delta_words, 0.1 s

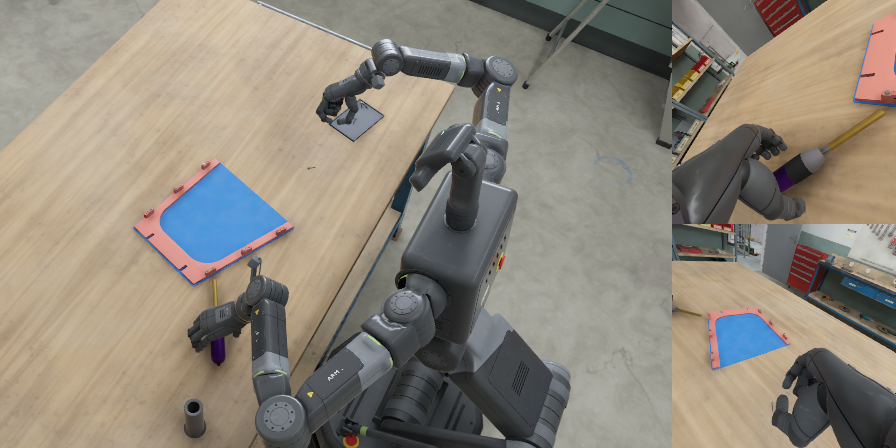R 169 1438 1369, -3 94 -34, -100 0 9, 2, tips 18 34 106, 18 59 108, 6 43 74, -10 40 66, -21 39 59. L -84 1597 829, 0 100 0, 99 0 13, 70, tips 15 -4 125, 21 -89 125, 4 -89 125, -12 -90 122, -28 -92 108. Base. Camera 1631, 10 80 59, 99 -12 0

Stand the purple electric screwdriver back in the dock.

Rt500500500i500500500m500500500r500500500l500500500 L right 1 down 6 open 1t500500500i500499500m500500501r500500500l500500500 B500500500
